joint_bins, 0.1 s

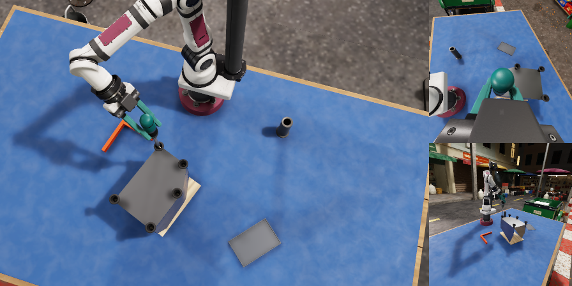R joints 38 -2 107 2 109 -150, 285 -37 358, 21 60 -77, 95 -32 1, 34. Camera 560 228 1307, -29 -10 -95, -29 96 -1

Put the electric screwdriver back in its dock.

127 127 123 125 134 129 77
